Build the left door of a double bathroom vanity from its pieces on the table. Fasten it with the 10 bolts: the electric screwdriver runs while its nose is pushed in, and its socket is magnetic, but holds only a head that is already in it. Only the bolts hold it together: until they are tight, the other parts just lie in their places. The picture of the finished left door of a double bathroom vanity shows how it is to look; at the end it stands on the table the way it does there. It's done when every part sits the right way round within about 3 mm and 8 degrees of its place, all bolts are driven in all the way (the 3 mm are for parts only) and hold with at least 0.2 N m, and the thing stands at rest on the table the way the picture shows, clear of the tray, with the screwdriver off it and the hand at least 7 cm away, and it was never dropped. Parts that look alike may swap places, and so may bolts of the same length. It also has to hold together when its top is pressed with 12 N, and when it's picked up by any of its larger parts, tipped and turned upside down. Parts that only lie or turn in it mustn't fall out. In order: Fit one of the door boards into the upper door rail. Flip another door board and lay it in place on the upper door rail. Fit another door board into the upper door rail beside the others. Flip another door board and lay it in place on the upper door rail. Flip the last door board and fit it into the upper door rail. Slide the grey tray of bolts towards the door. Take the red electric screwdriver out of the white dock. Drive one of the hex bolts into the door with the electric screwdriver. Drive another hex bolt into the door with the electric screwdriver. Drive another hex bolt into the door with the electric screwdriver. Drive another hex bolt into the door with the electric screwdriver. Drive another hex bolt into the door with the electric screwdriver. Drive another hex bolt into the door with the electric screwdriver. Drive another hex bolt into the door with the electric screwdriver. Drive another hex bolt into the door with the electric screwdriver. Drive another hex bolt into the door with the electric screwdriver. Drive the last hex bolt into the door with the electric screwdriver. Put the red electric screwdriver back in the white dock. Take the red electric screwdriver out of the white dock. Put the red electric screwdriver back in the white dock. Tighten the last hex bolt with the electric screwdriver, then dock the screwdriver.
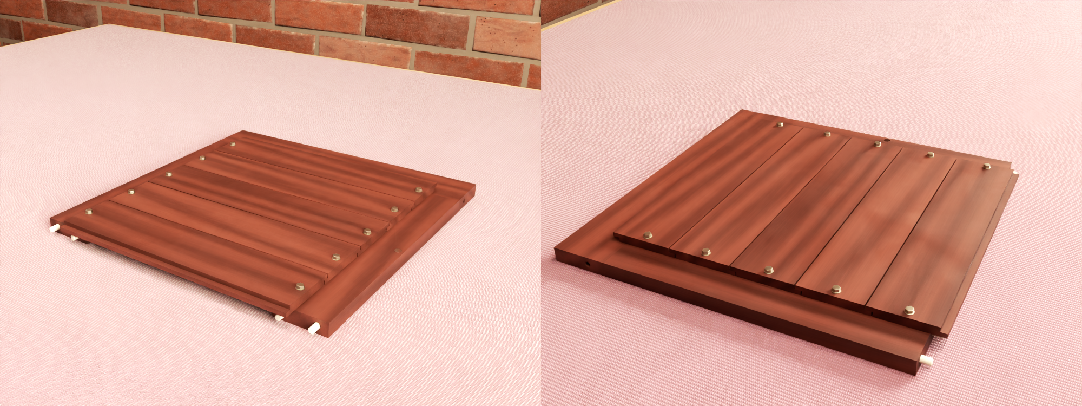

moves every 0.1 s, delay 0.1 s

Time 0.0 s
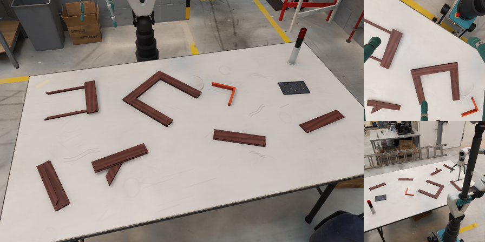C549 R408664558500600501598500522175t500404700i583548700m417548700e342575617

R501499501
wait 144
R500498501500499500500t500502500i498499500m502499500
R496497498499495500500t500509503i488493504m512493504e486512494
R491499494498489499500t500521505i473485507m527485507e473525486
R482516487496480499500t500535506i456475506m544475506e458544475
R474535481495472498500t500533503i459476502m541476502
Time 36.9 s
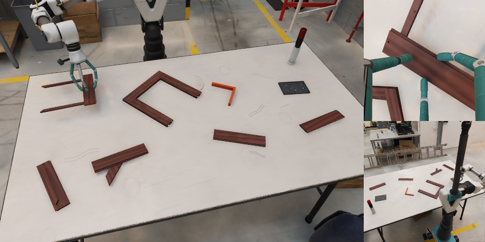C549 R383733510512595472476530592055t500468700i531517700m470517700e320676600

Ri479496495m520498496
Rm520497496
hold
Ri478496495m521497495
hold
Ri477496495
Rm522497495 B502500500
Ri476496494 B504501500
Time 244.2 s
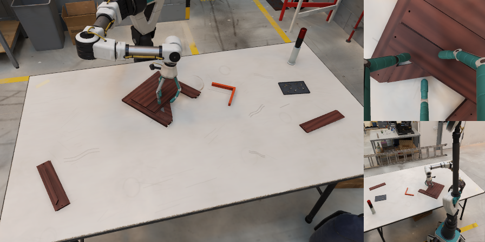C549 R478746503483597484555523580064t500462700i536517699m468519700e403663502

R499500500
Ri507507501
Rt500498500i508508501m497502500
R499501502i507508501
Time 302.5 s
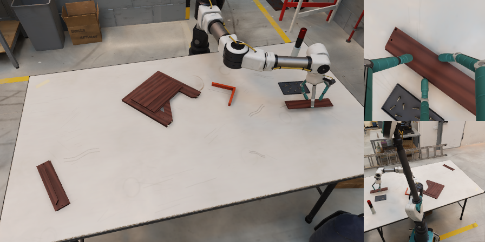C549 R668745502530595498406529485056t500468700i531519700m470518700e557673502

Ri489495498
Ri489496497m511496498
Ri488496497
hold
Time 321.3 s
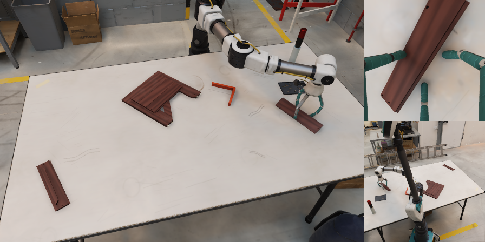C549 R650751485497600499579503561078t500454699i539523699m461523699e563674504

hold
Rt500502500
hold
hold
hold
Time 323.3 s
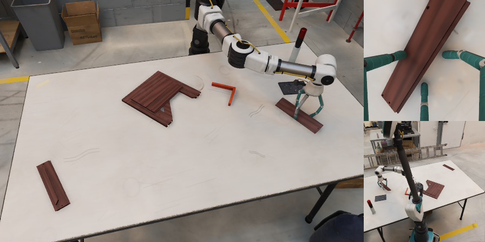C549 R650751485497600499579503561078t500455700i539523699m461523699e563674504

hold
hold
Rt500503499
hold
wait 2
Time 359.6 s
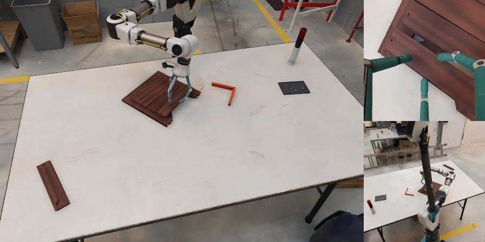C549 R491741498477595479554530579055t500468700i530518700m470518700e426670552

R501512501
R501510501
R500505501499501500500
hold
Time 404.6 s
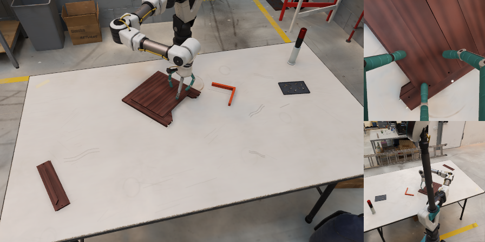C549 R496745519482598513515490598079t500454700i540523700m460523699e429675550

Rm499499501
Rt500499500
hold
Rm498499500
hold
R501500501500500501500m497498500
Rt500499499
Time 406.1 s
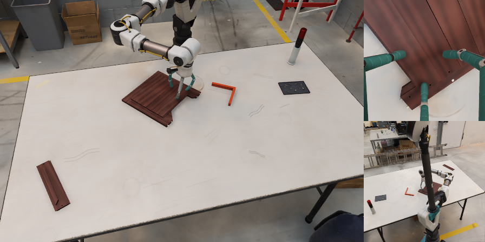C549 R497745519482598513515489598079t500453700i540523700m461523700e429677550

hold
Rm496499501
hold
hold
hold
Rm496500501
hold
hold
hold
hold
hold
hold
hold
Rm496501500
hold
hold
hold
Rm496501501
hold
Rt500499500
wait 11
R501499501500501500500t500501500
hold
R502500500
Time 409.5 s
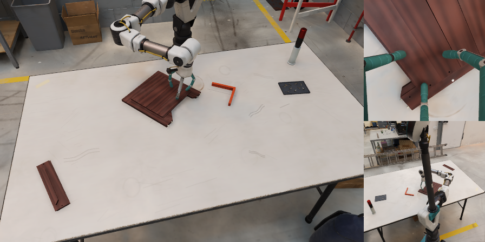C549 R497745519482598514516489598079t500454700i540523700m460523699e429677550

Rm496501501
Rt500499500m496501501
R501499501t500499500
hold
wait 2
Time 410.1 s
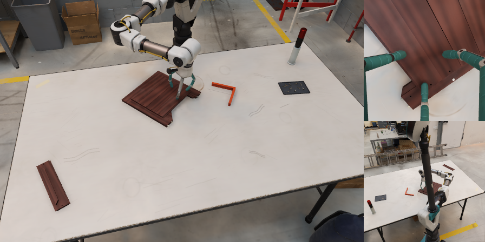C549 R497745519483598514516489598080t500454699i540523700m460524700e430677550

Rm495500500
hold
Rm495500500
hold
Re502508499
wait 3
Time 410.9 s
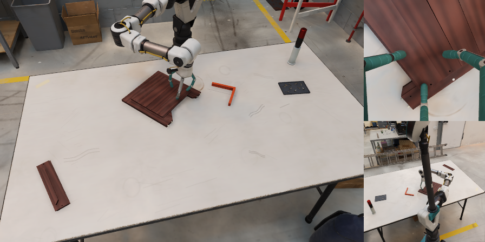C549 R497745519483598514516489598080t500454699i540523700m458523699e430678550

Rm498500501
hold
hold
Rm499500500
hold
hold
hold
Rm500500501
hold
hold
hold
R500500501m501500500
hold
hold
hold
Rm501499500
hold
hold
hold
hold
hold
Rm502499500
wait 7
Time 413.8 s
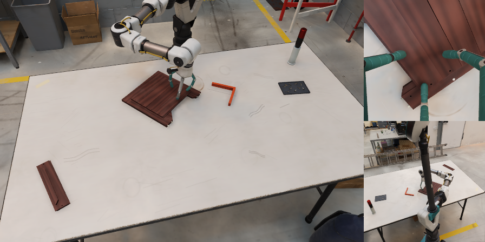C549 R497745519483598513516489598079t500454699i540523700m461523699e430679550

Rm502499500
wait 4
R501499501500501501500
R501500500
hold
R501500500500501500500m500499501
hold
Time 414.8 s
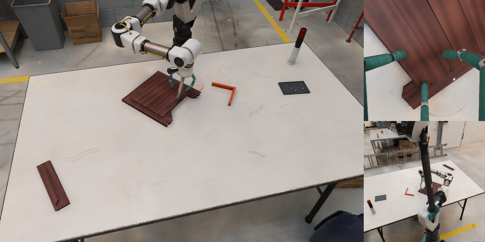C549 R497745519482597514517489598079t500454699i540523700m461524699e430679549

Rm499498501
R500499501
hold
Rm497498500
Rt500499500
Rm497498500
Rm497498500
hold
Re501507500
Rm497499501
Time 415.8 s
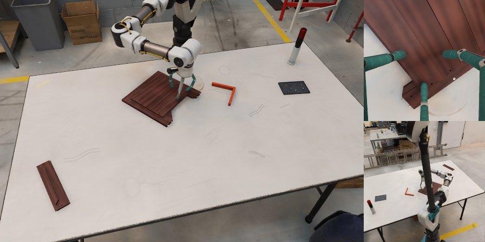C549 R497745519482597514518489598079t500454699i540523700m461523699e430679549

hold
Rm497500500
Rm497500500
hold
hold
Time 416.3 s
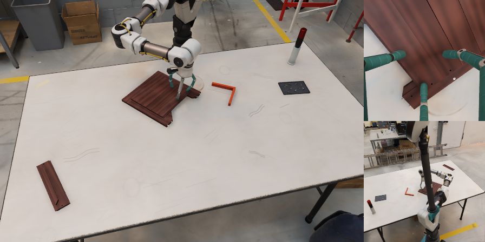C549 R497745519482597514518489598080t500453699i540523700m460522699e430681549

Rm497501500
hold
hold
hold
Rt500501500m498501501
hold
hold
hold
Rm498502501
hold
Rm498502500
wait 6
Rm498502501
hold
hold
hold
Rm498503500
hold
hold
hold
Rm498501500
hold
hold
hold
R500496501
R500492501m499500501
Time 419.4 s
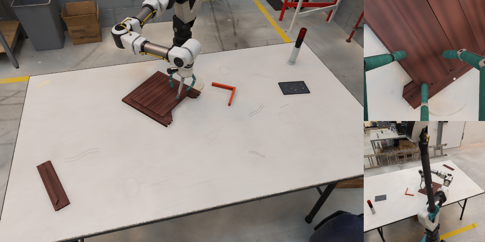C549 R497745519482597514518489598080t500454699i540523700m459524699e430681549

R500485501
R500479501m501499500
R500481501
Rm501499500
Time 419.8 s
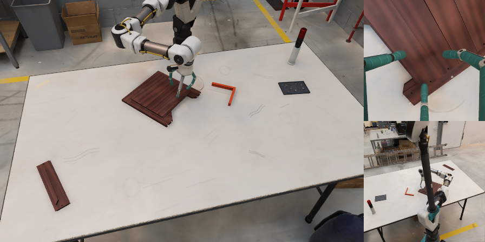C549 R497741518482597514518489598080t500454699i540523700m459524700e431680549

Rm501499500
hold
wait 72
B499498500
B498493500
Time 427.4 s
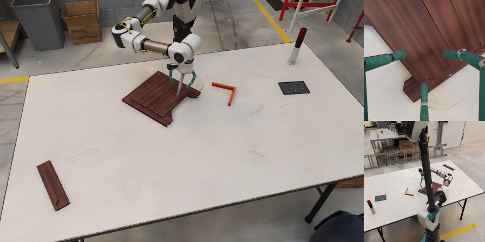C549 R497739518482597514518489598079t500454699i540523700m460523700e431680549

B496486500
B494478500
R497501499 B491470500
B489464500
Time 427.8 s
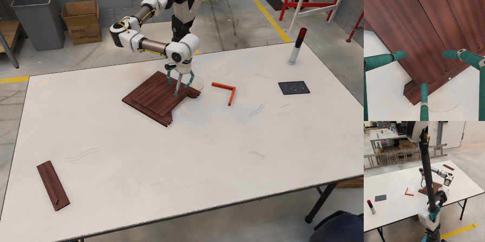C549 R492739516482597514518490598079t500454699i540523700m460523700e423680545

B487458501
B486453501
B484448500
B483444500
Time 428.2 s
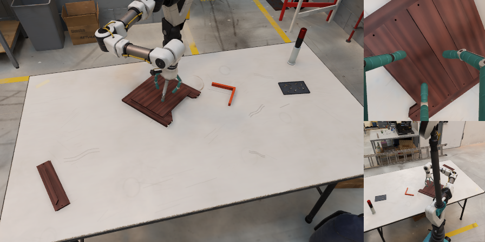C549 R474739507482597514518489598079t500454699i540523700m460523700e405680536

B482439500
B481435500
B479431500
B479430501
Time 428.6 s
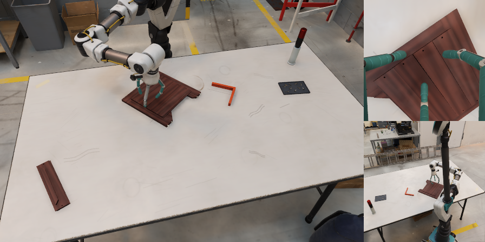C549 R455739497482597514517489598079t500454699i540523700m460523700e388680527

B479429501
B479430500
B478430500
B479432500
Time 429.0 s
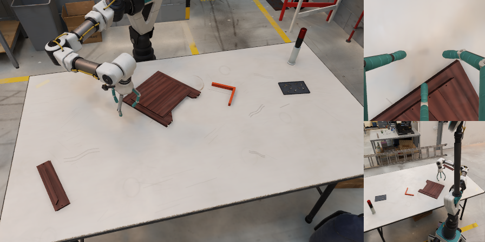C549 R427740483482597514517489598079t500454699i540523700m460523700e361680513

B480433500
B481436500
B482439501
B483443501
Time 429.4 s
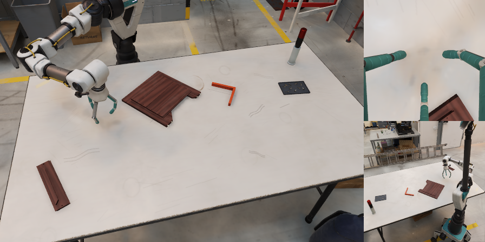C549 R399739469482597514517489598079t500454699i540523700m460523700e330680498

B484448500
B486454500
B488461500
B490467500
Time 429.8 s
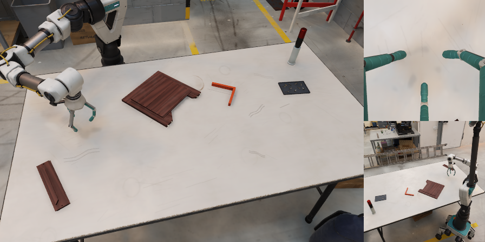C549 R381739460482597514517489598079t500454699i540523700m460523700e315680490

B492473500
B494480500
B496487500
hold
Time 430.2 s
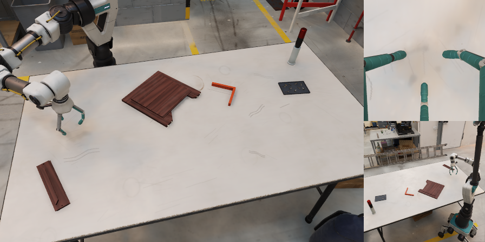C549 R371739455482597514517489598079t500454699i540523700m460523700e305680485

hold
hold
hold
hold
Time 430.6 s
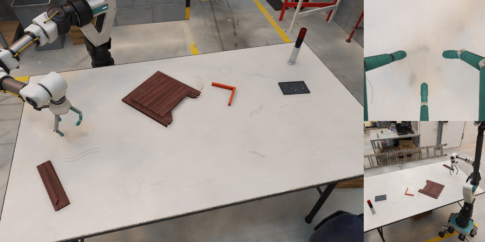C549 R370739454482597514517489598079t500454699i540523700m460523700e304680484

hold
hold
hold
hold
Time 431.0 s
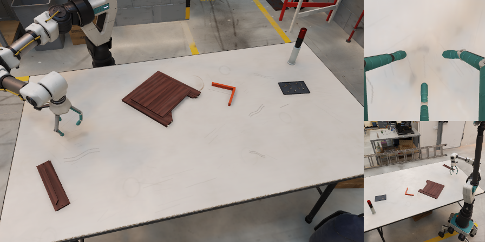C549 R370739454482597514517489598079t500454699i540523700m460523700e303680484

hold
hold
hold
hold
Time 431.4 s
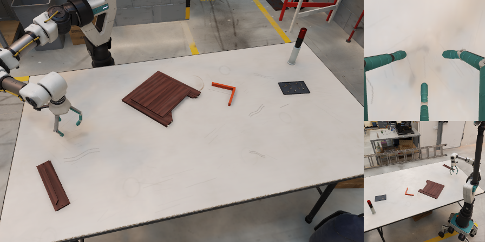C549 R370739454482597514517489598079t500454699i540523700m460523700e303680484

hold
hold
hold
hold
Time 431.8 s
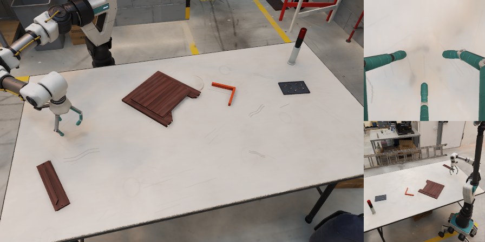C549 R370739454482597514517489598079t500454699i540523700m460523700e303680484

hold
hold
hold
hold
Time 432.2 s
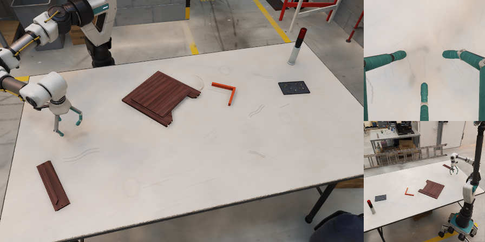C549 R370739454482597514517489598079t500454699i540523700m460523700e303680484

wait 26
R500497498499499499500
R500492489498496497500
R500490475495491495500
R500492458492485492500
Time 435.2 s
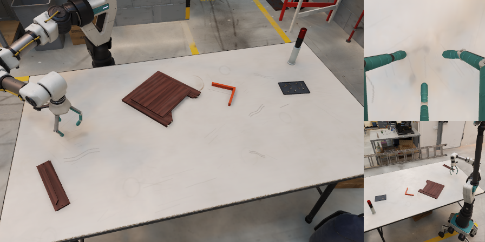C549 R370738452483598512515490598079t500454699i540523700m460523700e303679484

R501497445489480490500
R501500436487477488500
R500501433485476488500
R500501433484476489500
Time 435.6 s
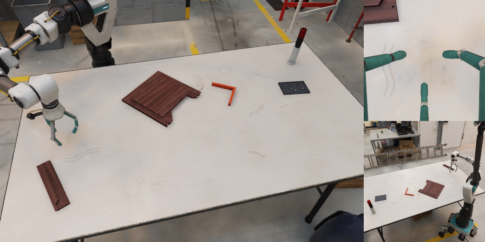C549 R370738436491600501497498600079t500454699i540523700m460523700e303679484

R500502433483476490500
R500502433482476492500
R500502432481476493500
R500502432480477494500
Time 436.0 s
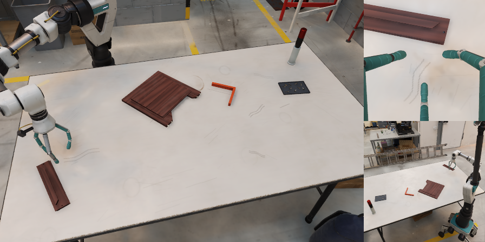C549 R371739410506598482468519593079t500454699i540523700m460523700e302679485

R500504436481479494500
R500507447483482496500
R500509461487487497500
R500506478491492498500
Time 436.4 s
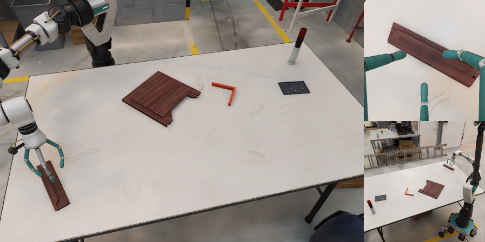C549 R371740391516593468452536580079t500454699i540523700m460523700e303680484

R500502490
hold
hold
hold
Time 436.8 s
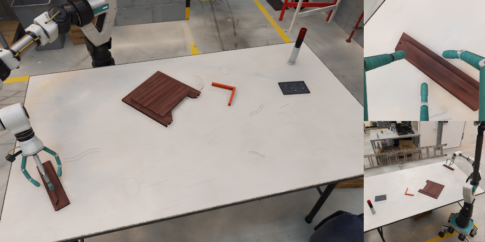C549 R371742385520590462447542573079t500454699i540523700m460523700e303681484

hold
hold
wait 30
R501503502
R502509501
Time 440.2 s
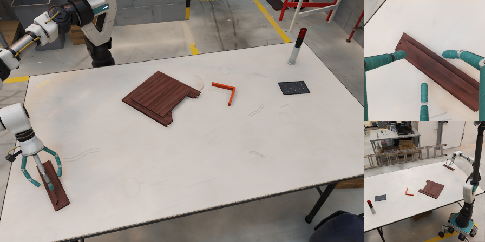C549 R371742385520590462447543573079t500454699i540523700m460523700e303681484

R503514501500499500500
R502514501
R501513501
R500511502
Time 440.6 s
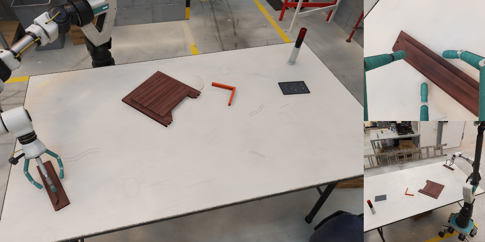C549 R372747385520590462446543573079t500454699i540523700m460523700e303682484

R500508502
hold
R500501501
hold
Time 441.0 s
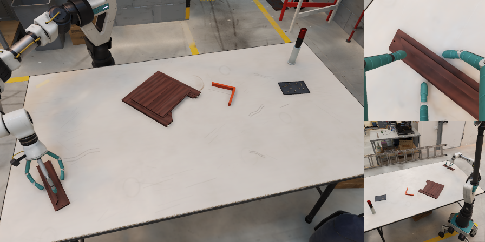C549 R372749385520590462446543573078t500454699i540523700m460522699e303683484

Rm499502500
Rt500501500i499499500m501501500
Rt500507500i494497500m506498500
Rt500512500i489494500m511495501
Rt500511500i490494500
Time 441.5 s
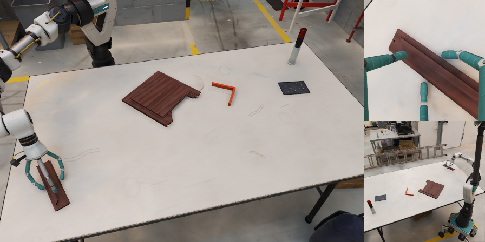C549 R372749385521590462446542573066t500461699i534520700m465519699e304683484

Rt500506499i491495498m508496499
Rt500503499i492496498m506498498
Rt500507499i488495498m511495498
Rt500508499i488495498m512495498
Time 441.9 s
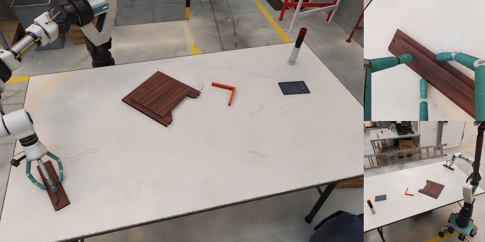C549 R372749385520590462446543573054t500468699i530515699m469516699e303683484

Rt500507499i486494498m514494498
Rt500494502i498503501m503502501
Rt500492502m504503501
Ri497504500
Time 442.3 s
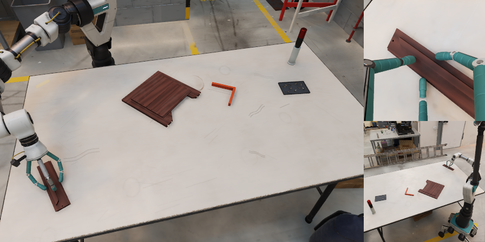C549 R372749385520590462446543573053t500469700i530514700m469515700e303683484

Ri497504500m504503500
Ri496504500m505503499
hold
Ri495504500
Rm506502499
Ri494504500
Rm507502499
R499498502i494505499
R499496502i493505499m508502499
hold
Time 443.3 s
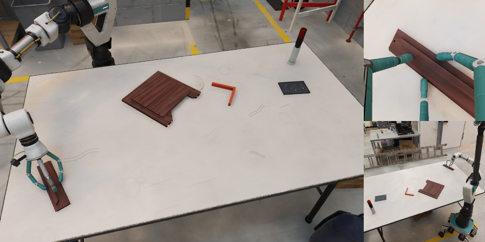C549 R372749385520590462446543573055t500468700i531517700m470517700e303683484

Ri492503499
R500497502m509499498
Ri491501499
Ri491500499m510497498
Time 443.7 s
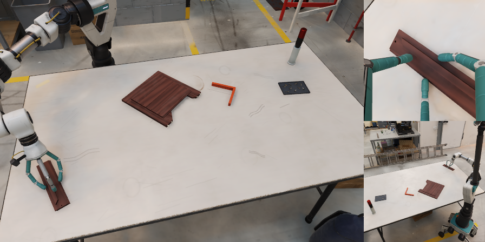C549 R372748385520590462446543573057t500468700i531519700m470519700e303683484

Ri490499499
Ri490498498m510496498
Ri489498498
Ri489497498m511496498
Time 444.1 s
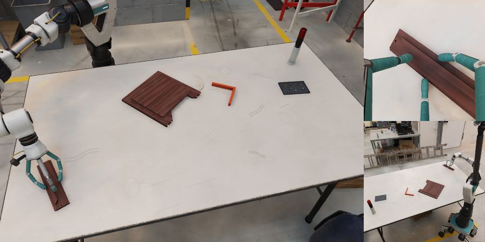C549 R372748385520590462446543573056t500468700i531519700m470518700e303683484

Rm511496498
Ri488496498m512496498
hold
Ri487495497m513497497
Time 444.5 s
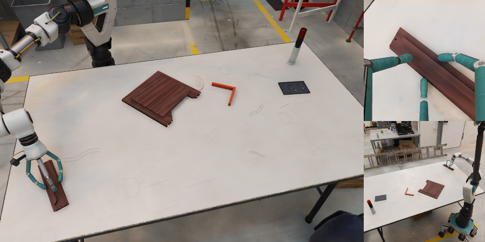C549 R372748385520590462446543573055t500468700i530519700m470516700e303683484

Ri487495497
hold
Ri486496497m514498497
Ri485496497
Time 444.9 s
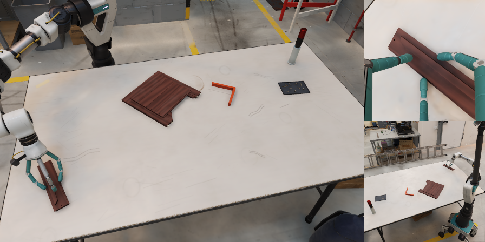C549 R372748385520590462446543573055t500468700i531517700m470516700e303683484

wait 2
Ri484496496m515498497
Ri483496496
R502498504501505501500
R506498507502512501500i483496496m516499497
R510497510502519501500i482496496
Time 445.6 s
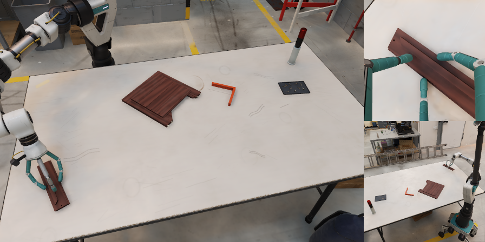C549 R372748385520590462447542573055t500468700i531516700m470516700e303683484

R512497512502523501500m517498497
R513497513501524501500i481496496
R512497512500525501500
R512497512500525501500m518498496
